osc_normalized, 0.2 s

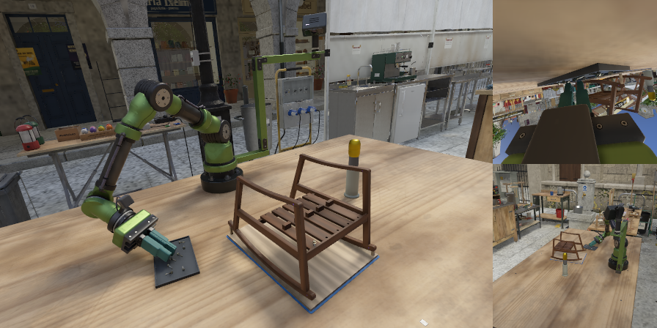R 333 -283 28, 65 57 -50, -66 75 0, 10. Camera 871 -317 416, -84 41 -35, 47 88 -9

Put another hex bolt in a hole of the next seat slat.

[0.001, -0.001, -0.024, 0.000, 0.000, 0.000, 0.78]
